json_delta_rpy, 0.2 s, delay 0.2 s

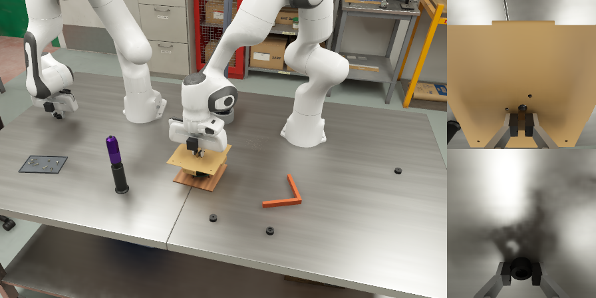R 171 -711 775, 0 0 -100, 0 100 0, 24. L 395 9 868, 0 0 -100, 12 99 0, 8. Camera 1357 330 1653, -77 -19 -61, -24 97 1

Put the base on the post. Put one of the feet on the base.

{"right": {"grip": 0.00}, "left": {"position": {"x": 0.2, "y": -0.3, "z": 0.5}, "grip": 0.30}}
